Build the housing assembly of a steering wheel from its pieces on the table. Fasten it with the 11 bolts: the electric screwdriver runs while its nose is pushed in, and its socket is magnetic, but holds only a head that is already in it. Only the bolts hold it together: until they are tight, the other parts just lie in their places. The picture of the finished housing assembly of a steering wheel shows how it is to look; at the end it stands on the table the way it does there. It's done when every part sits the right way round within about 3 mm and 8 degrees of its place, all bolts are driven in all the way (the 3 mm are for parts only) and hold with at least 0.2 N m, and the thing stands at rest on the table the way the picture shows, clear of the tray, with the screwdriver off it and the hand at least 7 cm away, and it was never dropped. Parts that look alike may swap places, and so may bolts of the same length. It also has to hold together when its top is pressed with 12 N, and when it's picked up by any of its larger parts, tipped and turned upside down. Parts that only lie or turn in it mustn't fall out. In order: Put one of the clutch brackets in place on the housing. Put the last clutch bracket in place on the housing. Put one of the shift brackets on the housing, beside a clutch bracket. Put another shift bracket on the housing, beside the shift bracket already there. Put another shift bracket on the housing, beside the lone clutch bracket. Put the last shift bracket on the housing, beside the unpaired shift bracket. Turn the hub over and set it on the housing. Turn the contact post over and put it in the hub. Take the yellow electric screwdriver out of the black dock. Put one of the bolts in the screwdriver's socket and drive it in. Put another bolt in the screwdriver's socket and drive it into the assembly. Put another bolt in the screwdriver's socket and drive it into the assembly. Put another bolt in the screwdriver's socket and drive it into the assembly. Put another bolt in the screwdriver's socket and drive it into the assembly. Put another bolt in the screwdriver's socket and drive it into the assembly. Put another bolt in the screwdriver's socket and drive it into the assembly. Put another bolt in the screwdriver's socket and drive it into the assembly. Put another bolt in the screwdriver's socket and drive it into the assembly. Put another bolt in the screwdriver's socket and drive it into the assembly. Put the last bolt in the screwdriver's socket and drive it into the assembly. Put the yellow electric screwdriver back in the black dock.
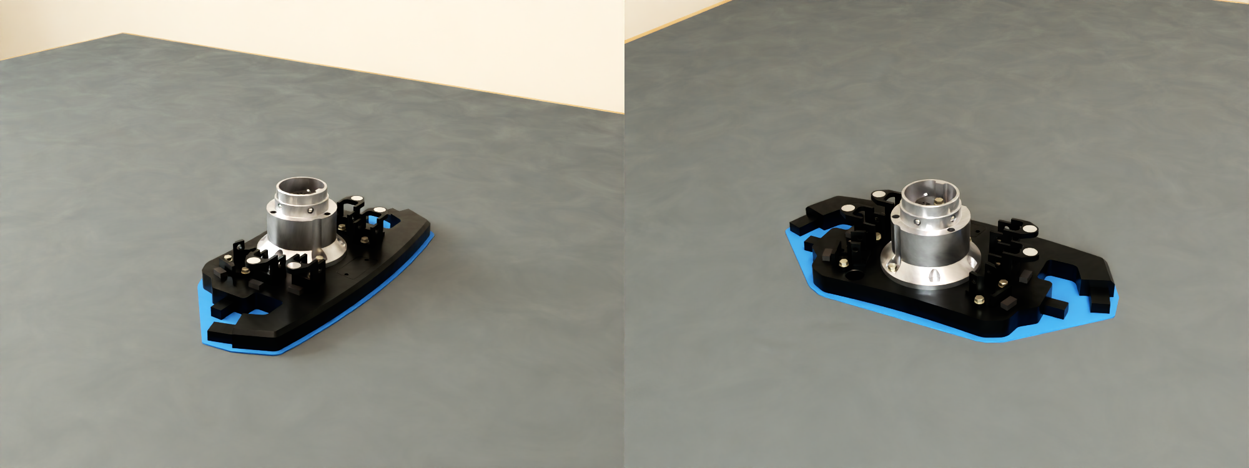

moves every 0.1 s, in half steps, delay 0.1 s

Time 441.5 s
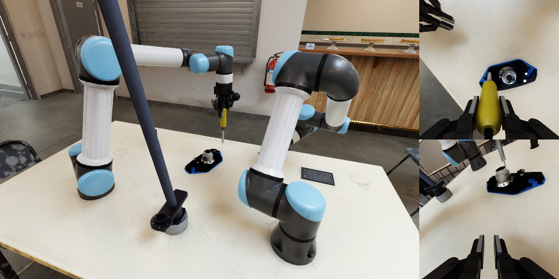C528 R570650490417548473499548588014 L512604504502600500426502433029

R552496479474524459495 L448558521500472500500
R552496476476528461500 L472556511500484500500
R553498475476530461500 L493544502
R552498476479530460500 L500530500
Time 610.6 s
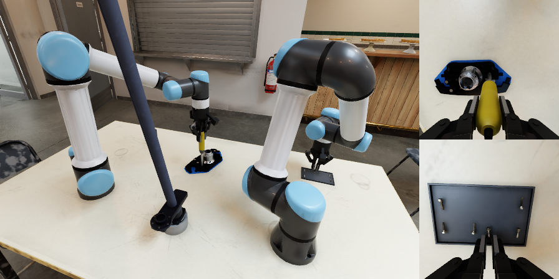C528 R633662479500600500405500530008 L490625483502600500438502422029

hold
L499506502
L499508502
L500508500
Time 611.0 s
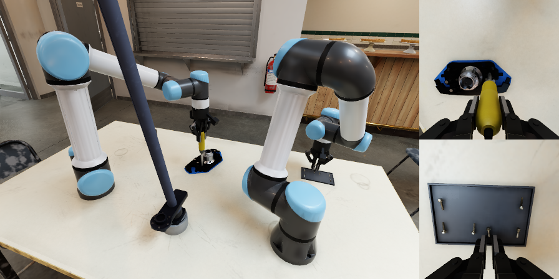C528 R633662479500600500405500530008 L490625483502600500438501422029

L500508500
L500508500
hold
L500508500
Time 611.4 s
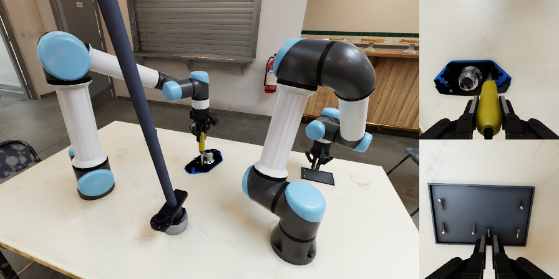C528 R633662479500600500405500530008 L491625483502600500438501422029

hold
L500508500
hold
L500510500
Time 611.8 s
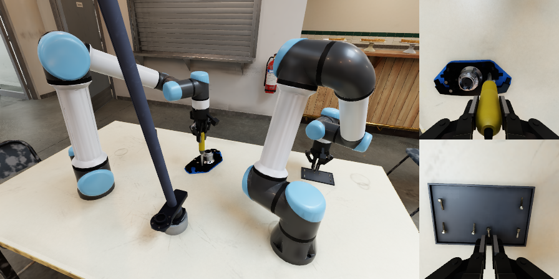C528 R633662479500600500405500530008 L491625483502600500438501422029

hold
hold
hold
hold
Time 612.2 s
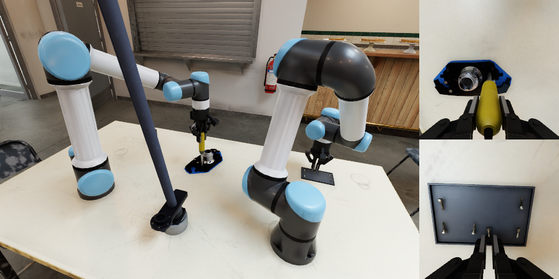C528 R633662479500600500405500530008 L491626483502600500438501422029

hold
hold
L499510502
hold
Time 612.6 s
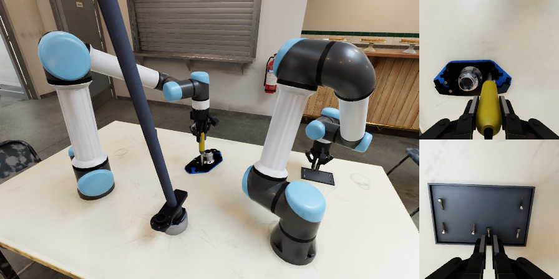C528 R633662479500600500405500530008 L491626483502600500438501422029

hold
L498508499
hold
hold
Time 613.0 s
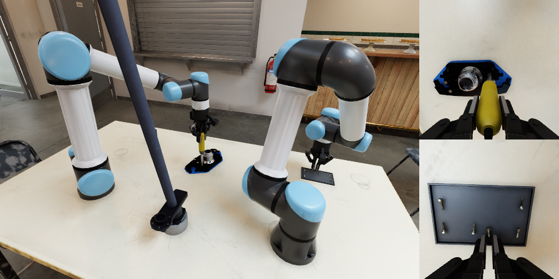C528 R633662479500600500405500530008 L490626483502600500438502422029

L500508500
hold
hold
hold
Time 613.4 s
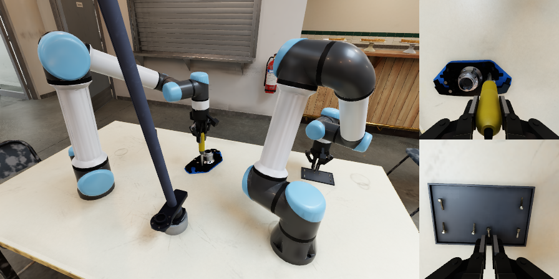C528 R633662479500600500405500530008 L490626483502600500438501422029

L500508500
hold
L500508500
hold
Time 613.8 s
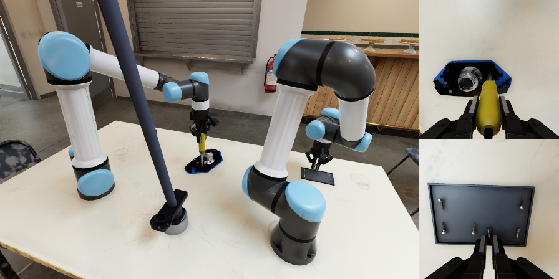C528 R633662479500600500405500530008 L491626483502600500438501422029

hold
L500510500
hold
hold
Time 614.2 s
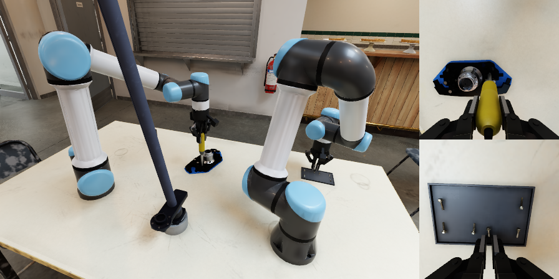C528 R633662479500600500405500530008 L491626483502600500438501422029

hold
hold
hold
hold
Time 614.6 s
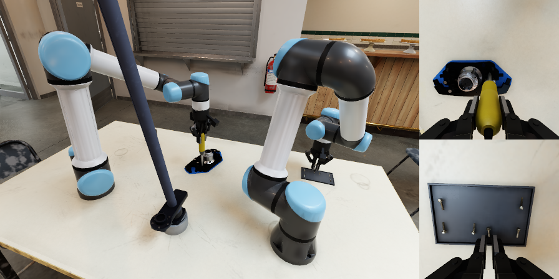C528 R633662479500600500405500530008 L491627483502600500438501422029

hold
hold
hold
hold
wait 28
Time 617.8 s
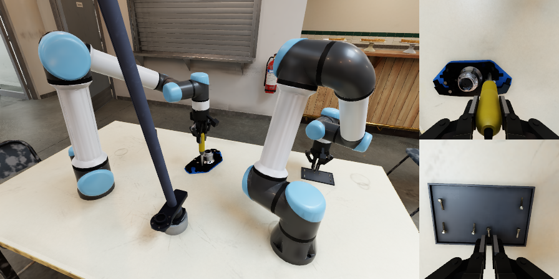C528 R633662479500600500405500530008 L491627483502600500438501422029

hold
hold
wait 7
R500502500
R500504500
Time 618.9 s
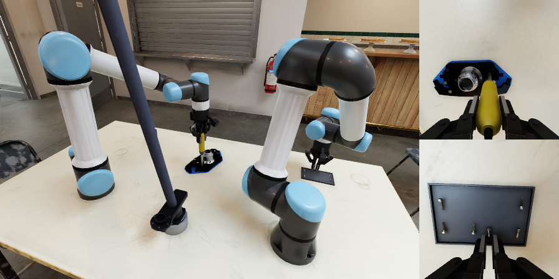C528 R633662479500600500405500530008 L491627483502600500438501422029

R500504500
R500504500
R500504500
R500504500
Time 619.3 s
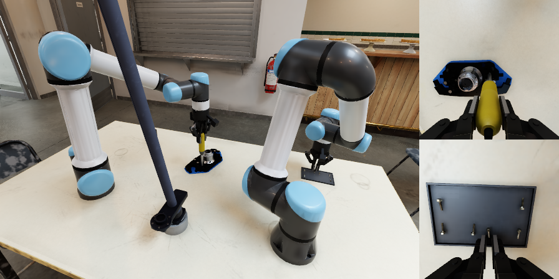C528 R633663479500600500405500530008 L491627483502600500438501422029

R500504500
R500504500
R500504500
hold
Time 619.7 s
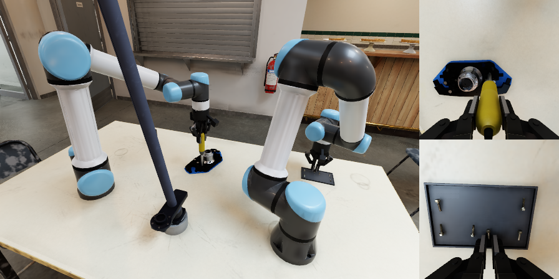C528 R633664479500600500405500530008 L491627483502600500438501422029

R500502500
R500504500
R500506500
R500504500
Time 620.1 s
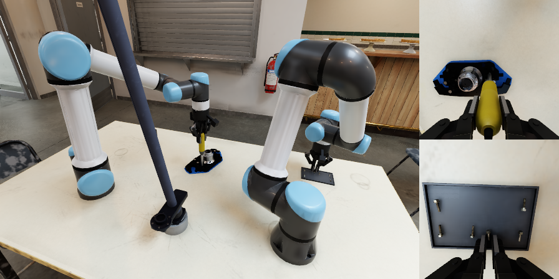C528 R633665479500600500405500530008 L491627483502600500438501422029

R500504500
R500502500
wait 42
R501500498
hold
R500500500
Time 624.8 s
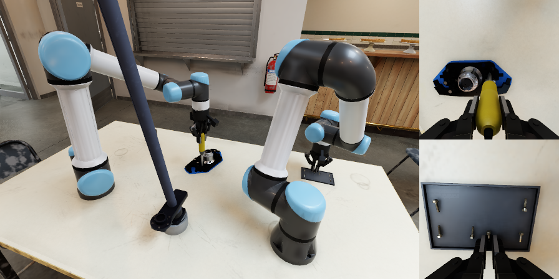C528 R633665479500600500405500530008 L491627483502600500438501422029

hold
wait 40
R500500500500500500503
R500500500500500500503
R500500500500500500494
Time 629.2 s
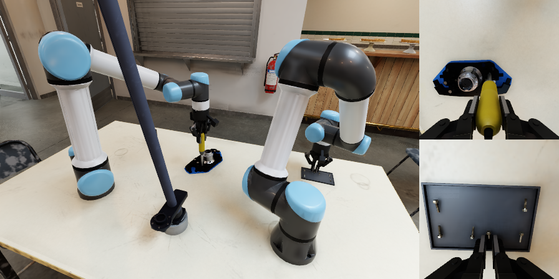C528 R633665479500600500405500530011 L491627483502600500438501422029

hold
hold
hold
R500492500
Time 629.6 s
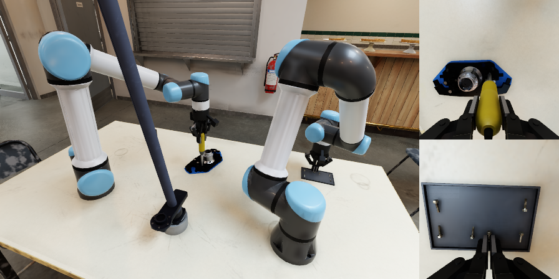C528 R633665479500600500405500530002 L491627483502600500438501422029

R498478499
R494464500499502504500
R483458504496506510500
R466460505493512518500
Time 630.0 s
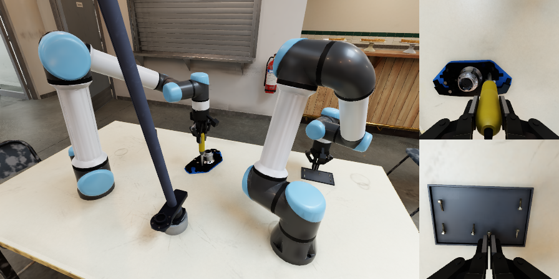C528 R632660479498600500405498532002 L491627483502600500438501422029

R448466508489518525500
R437476509485522529500
R433484511484522531500
R427490511483522532500
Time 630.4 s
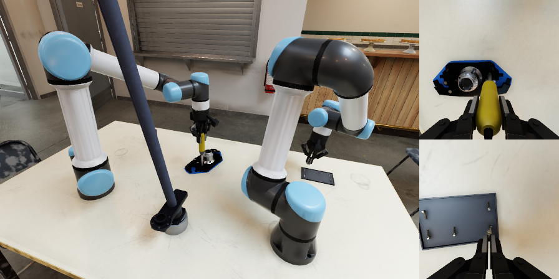C528 R621653481480598493412485545002 L491627483502600500438501422029

R423494513483520532500
R424496514483520532500 L499500502
R429498512481520531500 L499486502
R427502511478520531500 L502470501
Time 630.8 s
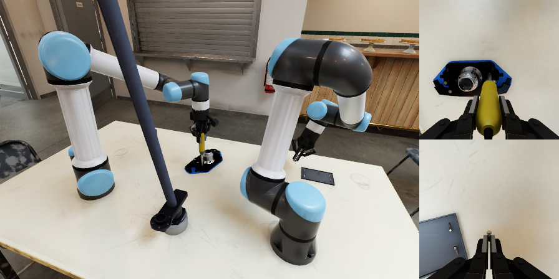C528 R604652484457589485425473560002 L491626483502600500438501422029

R427500511477520530500 L509452502
R427500511477518530500 L529438504
R427502514477518530500 L553434509
R424506514475518529500 L570438513
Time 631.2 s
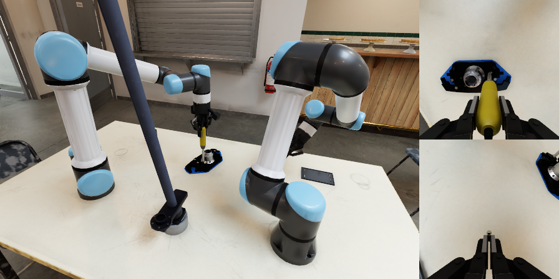C528 R589652486437575479440471574002 L495615484502600501438502422029

R426506515474516527500 L580446514
R427504514472514529500 L583456514
R426502513472514529500 L586460516
R426502513472512529500 L588468518
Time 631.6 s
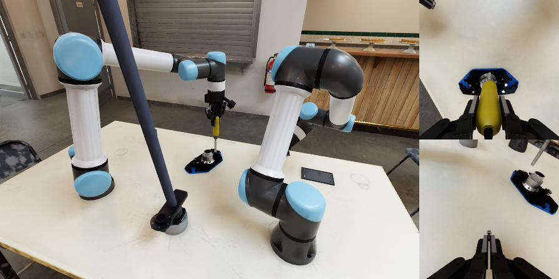C528 R572652489421556473454477586002 L512604487502600501438502422029

R429502512471512528500 L588474518
R430502511469510526500 L588486518
R427500511469508526500 L592494519
R434500512472508526500 L579508515
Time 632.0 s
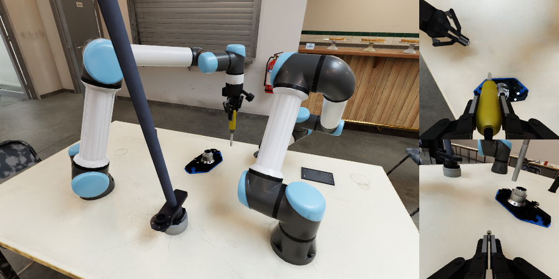C528 R557652491411534470464489593002 L532599491502600501438502422029

R448498511477506520500 L555522510
R465498507484504515500 L530528505
R478498504491502511500 L509524502
R489500504495502506500 L499514502
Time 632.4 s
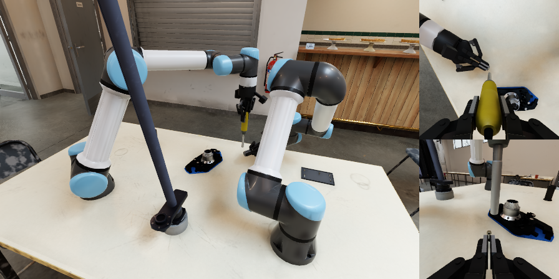C528 R546652493407517469468499595002 L542604493502600501438502422029

R496500502 L499506502
R498502499499500502500 L500500500
R500500500499500502500
R500500500
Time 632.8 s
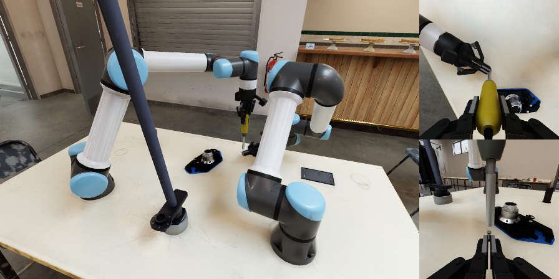C528 R545652493406515469468500595002 L542606493502600501438502422029

hold
hold
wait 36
L500502500
L498508499
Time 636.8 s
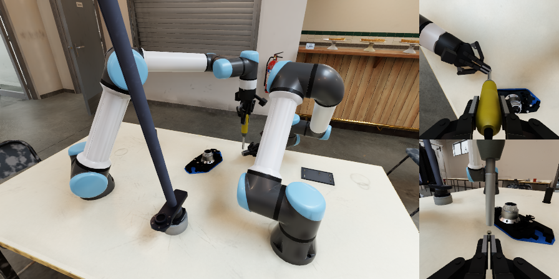C528 R545652494406515469469500595002 L542606493502600501438502422029

L498514496
L497514497
L498512499
L503504503
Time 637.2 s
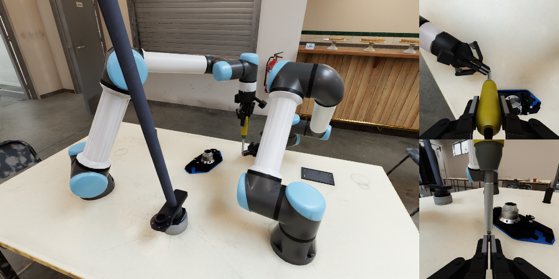C528 R545652494406515469469500595003 L542609492502600501438502422029

R500498500 L505500504
L506500502
L504500498
L502500494
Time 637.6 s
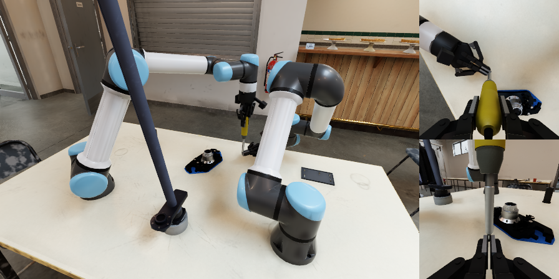C528 R546652494406515469469500595002 L543609493501600500438501422029

L497500495
L493502499
hold
L499500502
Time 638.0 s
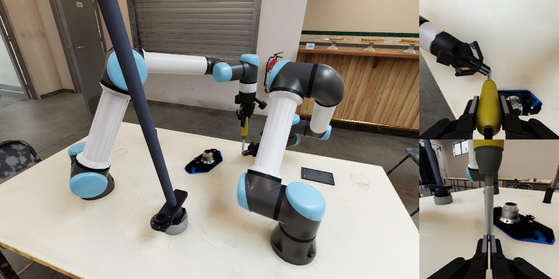C528 R545652493406515469469500595002 L542609492503600501438503422029

L502500501
hold
hold
hold
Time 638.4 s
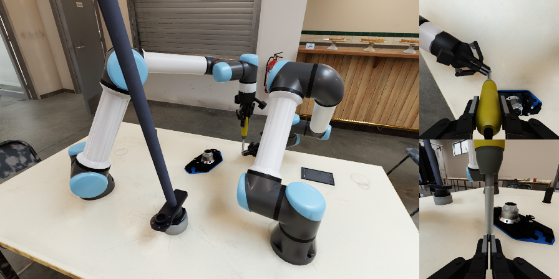C528 R545652494406515469469500595002 L542609493502600501438502422029

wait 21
L500502500500494500500
L500502500500476500500
L502500501500460500500
L502500501500454500500
L500500500500456500500
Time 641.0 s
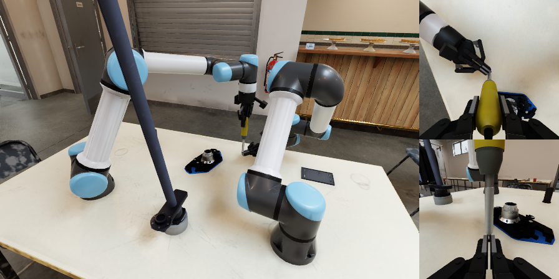C528 R545652494406515469469500595002 L542609493502600501455502411029

L500500500500462500500
L501500498500480500500
L501498498500510500500
L500498500500536500500
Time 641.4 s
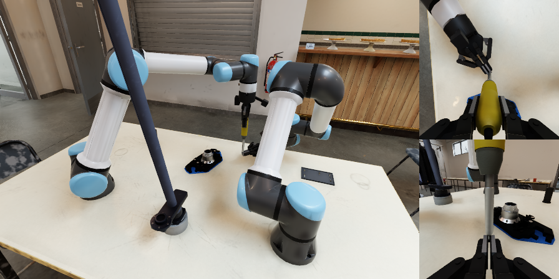C528 R545652494406515469469500595002 L542609492502600501475502403029

L500498500500546500500
L500500500500546500500
L502500501500546500500
L502498501500546500500
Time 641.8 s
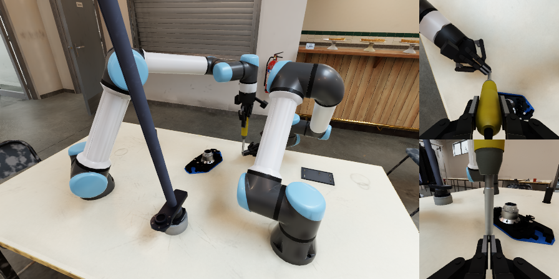C528 R545652494406515469469500595002 L542609492502600501444502417029

L500496500500544500500
L500496500500544500500
L500498500498546499500
L502498501498546499500
